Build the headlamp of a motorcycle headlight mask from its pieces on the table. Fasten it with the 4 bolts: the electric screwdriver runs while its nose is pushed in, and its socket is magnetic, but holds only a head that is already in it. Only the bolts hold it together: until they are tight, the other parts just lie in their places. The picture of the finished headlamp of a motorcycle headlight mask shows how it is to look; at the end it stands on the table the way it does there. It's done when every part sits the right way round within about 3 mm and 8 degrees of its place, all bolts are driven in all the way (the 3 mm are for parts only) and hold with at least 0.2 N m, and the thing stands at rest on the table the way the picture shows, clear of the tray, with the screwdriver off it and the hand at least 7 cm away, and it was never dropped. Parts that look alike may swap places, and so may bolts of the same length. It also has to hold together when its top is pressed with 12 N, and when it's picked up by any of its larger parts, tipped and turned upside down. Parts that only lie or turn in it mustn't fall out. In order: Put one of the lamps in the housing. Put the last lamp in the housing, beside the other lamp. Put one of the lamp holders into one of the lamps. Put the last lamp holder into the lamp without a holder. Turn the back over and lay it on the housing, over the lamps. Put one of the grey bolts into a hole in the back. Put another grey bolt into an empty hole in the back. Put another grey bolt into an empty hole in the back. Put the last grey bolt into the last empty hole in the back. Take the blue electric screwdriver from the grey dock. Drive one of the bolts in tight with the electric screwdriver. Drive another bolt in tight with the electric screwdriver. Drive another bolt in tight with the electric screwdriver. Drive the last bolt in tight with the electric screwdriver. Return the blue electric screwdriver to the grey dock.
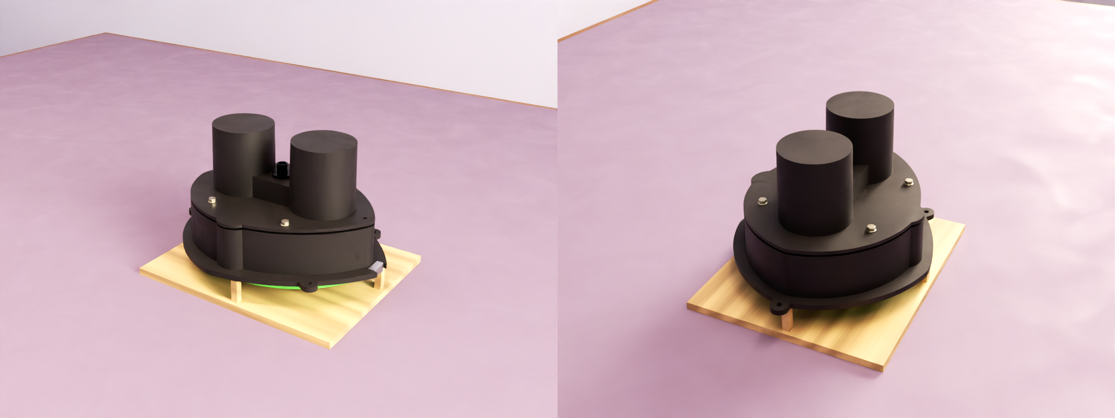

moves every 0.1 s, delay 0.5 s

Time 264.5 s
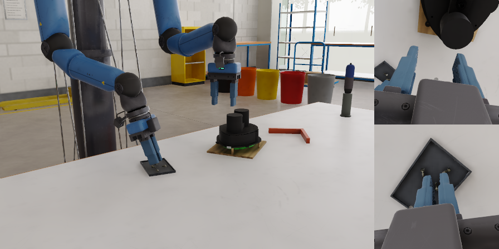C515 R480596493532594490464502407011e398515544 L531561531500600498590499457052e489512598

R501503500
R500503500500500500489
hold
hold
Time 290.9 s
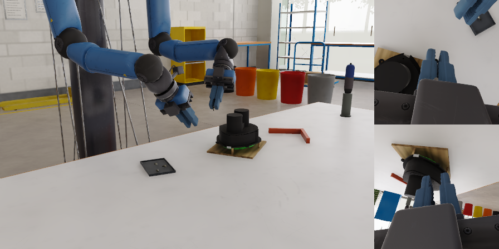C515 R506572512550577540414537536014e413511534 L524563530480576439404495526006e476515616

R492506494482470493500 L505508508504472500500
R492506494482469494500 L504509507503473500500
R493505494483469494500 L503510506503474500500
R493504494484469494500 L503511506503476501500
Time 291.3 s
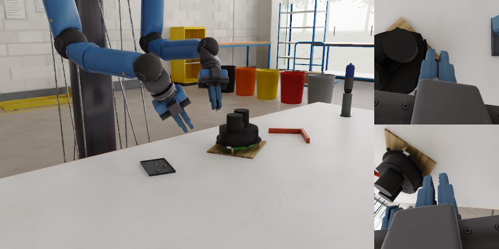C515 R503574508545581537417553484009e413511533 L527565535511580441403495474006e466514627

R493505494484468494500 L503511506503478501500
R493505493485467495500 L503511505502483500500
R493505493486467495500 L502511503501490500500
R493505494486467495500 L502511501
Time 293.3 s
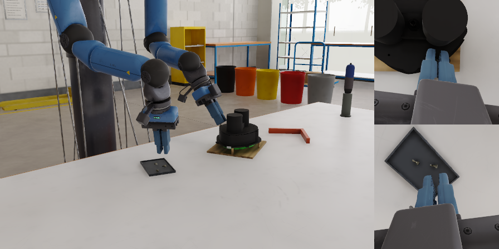C515 R485587493503598519598500482009e420509528 L531579540545584470445500417006e471514628

hold
hold
hold
hold
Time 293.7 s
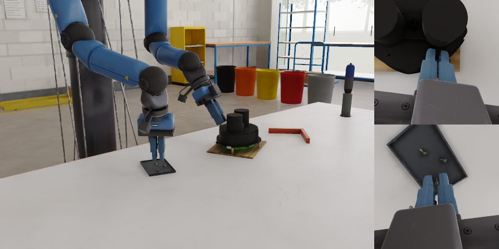C515 R481592490500598520600501494009e421508526 L531579540545584470445500417006e471514628

hold
hold
hold
hold
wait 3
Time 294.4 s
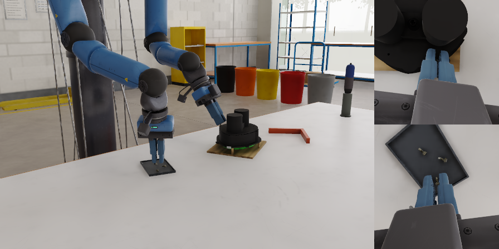C515 R481593490500598520600501493009e421508526 L531579540545584471445500416006e471514628

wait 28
L501501500
L502502499501500501500
L503503498
L503503499
L502503499501500501500
L502502499
L501501500
hold
hold
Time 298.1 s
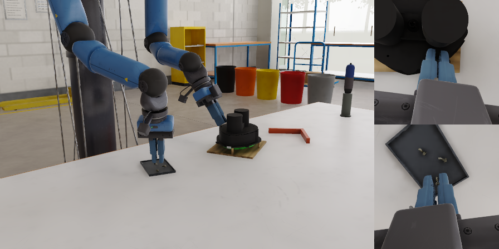C515 R481593490500598520600501493009e421508526 L532580539544585471445500416006e471514627

hold
hold
hold
L500501500
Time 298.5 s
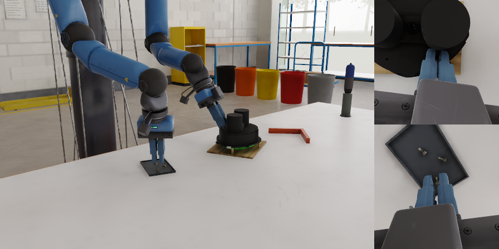C515 R481593490500598520600501493009e421508526 L533581539543586472445500416006e472514625

hold
hold
L501500500
L500501501
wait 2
L499501500
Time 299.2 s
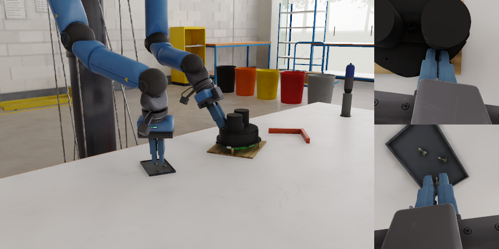C515 R481593490500598520600501493009e421508526 L533581539543586472445500416006e472514625

hold
L500500499
L500500499
L501500499
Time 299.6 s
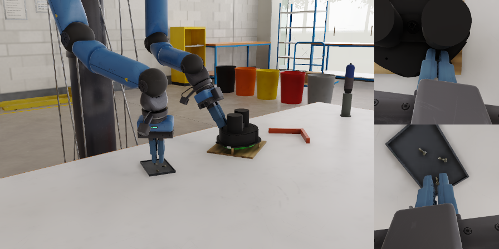C515 R481593490500598520600501493009e421508526 L533581539543586472445500416006e472514625

L501500500
L501500501
hold
L500501501
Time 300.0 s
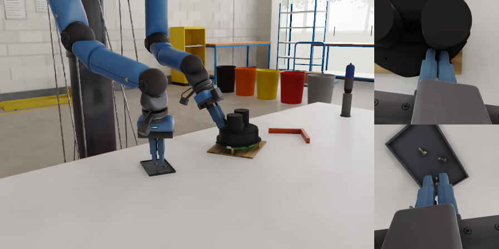C515 R481593490500598520600501493009e421508526 L533582539543586472445500416006e472514625

L499501501
L498501501
L498501500
L499501499
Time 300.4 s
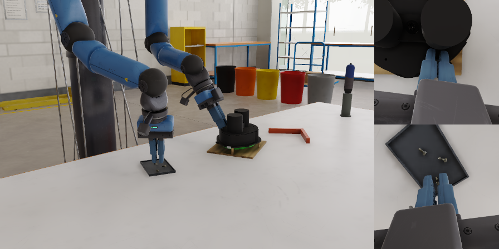C515 R481593490500598520600501493009e421508526 L533582539543586472445500416006e472514625

L500501500
L501501500
hold
hold
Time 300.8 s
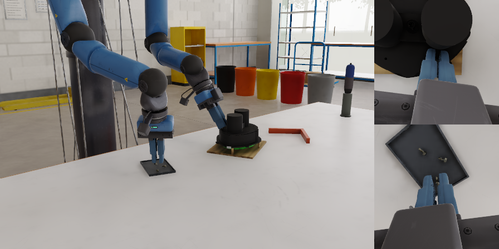C515 R481593490500598520600501493009e421508526 L533582539544586472445500416006e472514626

hold
hold
hold
hold
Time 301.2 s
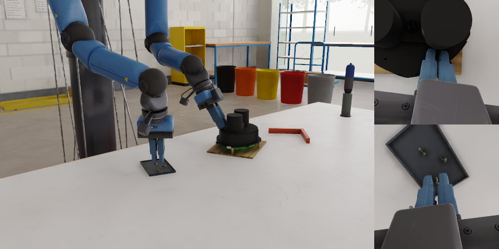C515 R481593490500598520600501493009e421508526 L533582539543586472445500416006e472514625

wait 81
R500503501
R499507502
R499509503
R499510503500501500500
R499509503
R500508502
R500506501
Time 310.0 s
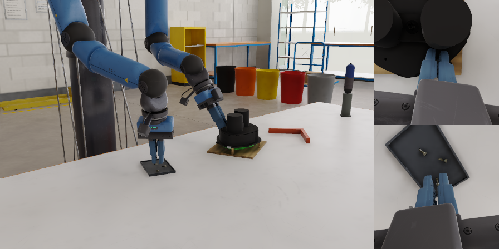C515 R481594491500598520600501493009e421508526 L533582539543586472445500416006e472514625

R501504501
hold
R500501500
R500501500500500500491
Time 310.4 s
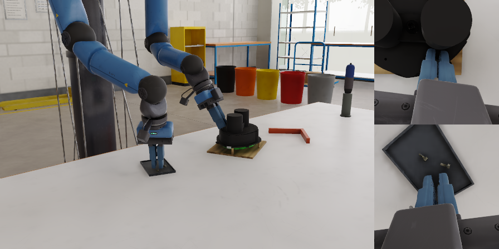C515 R481598492500598520600501493009e422507526 L533582539543586472445500416006e472514625

hold
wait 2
R499501500
hold
hold
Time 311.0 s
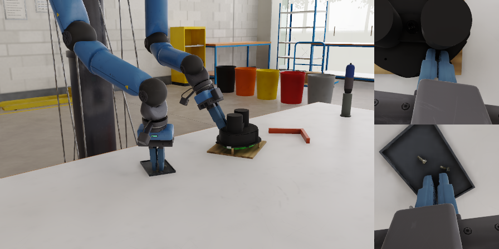C515 R481599492500598520600501493009e423507525 L533582539543586472445500416006e472514625

hold
hold
hold
hold
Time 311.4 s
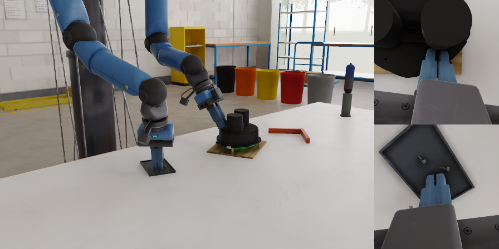C515 R481599492500598519600501493002e423507525 L533582539543586472445500416006e472514625

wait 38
L500501500500500500514
L500501500500500500505
hold
hold
hold
hold
R500497500
R501491501
R505485504500504500500
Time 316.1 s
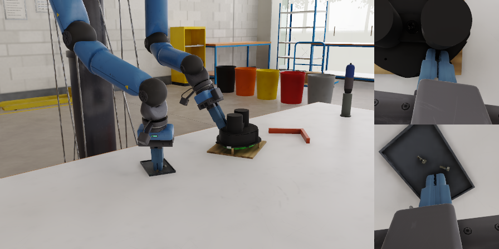C515 R481599492500598519600501493002e423507525 L533582539543586472445500416006e472514625

R511480508499510498500
R515481511500519497500
R515486512503529497500
R514490509505534498500
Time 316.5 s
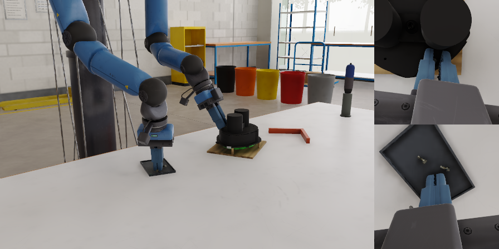C515 R481599492500598520600501492002e423507525 L533582539543586472445500416011e472514625

R513493508507535499500
R513494507508534500500
R511495507509534501500
R510494508510534502500
